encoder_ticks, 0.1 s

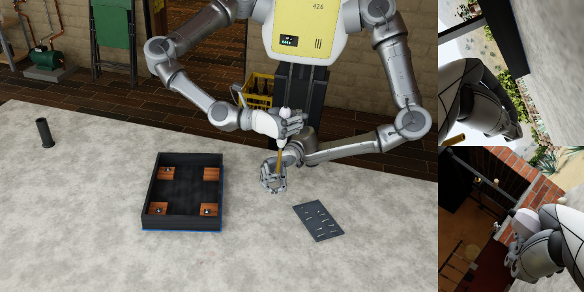R joints 61 44 -82 98 24 29 133, 560 81 336, -59 80 4, 81 59 3, 0, tips 23 65 114, 22 44 70, 6 43 69, -11 39 64. L joints 39 33 -87 97 -50 -57 31, 605 27 73, 93 25 -26, -27 96 -4, 0, tips 19 -45 121, 19 -57 124, 7 -48 70, -11 -45 63. Torso joints 754. Base. Camera 1455 127 863, -77 -25 -59, -32 95 0
2746,2549,1114,3168,2326,2377,3562,0,23,65,114,22,44,70,6,43,69,-11,39,64,2487,2426,1055,3149,1484,1399,2400,0,19,-45,121,19,-57,124,7,-48,70,-11,-45,63,754,0,0,2048

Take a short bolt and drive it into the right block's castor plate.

2748,2551,1113,3170,2325,2375,3562,0,24,69,112,23,50,62,5,50,64,-11,46,57,2487,2426,1055,3149,1484,1398,2400,0,19,-48,120,20,-51,121,7,-48,69,-11,-45,63,754,0,0,2048
